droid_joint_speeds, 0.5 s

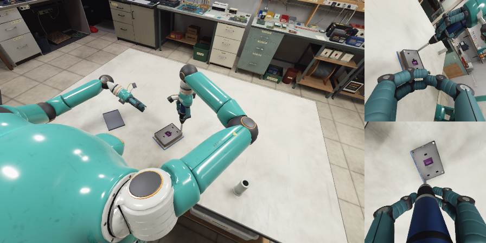R joints 87 50 -62 93 86 -94 15, 510 -137 948, 2 2 -100, 71 71 2, 27, tips 0 -23 145, 12 21 146, -12 21 146. L joints 43 42 -23 94 106 -68 81, 475 63 921, -1 -91 -42, -62 -33 72, 0, tips 0 5 129, 12 -4 130, -12 -3 130. Torso joints 466. Base. Camera -33 -307 1530, 64 20 -74, 38 -92 8

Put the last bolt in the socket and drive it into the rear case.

[-0.01, -0.01, -0.01, -0.01, -0.01, 0.01, -0.01, 0.90, 0.000, 0.000, 0.000, 0.000, 0.000, 0.000, 0.000, 0.000, 0.000, 0.00, 0.00, 0.00, 0.00, 0.00, 0.00, 0.00, 1.00, 0.000, 0.000, 0.000, 0.000, 0.000, 0.000, 0.000, 0.000, 0.000, 0.000, 0.000, 0.000, 0.000]
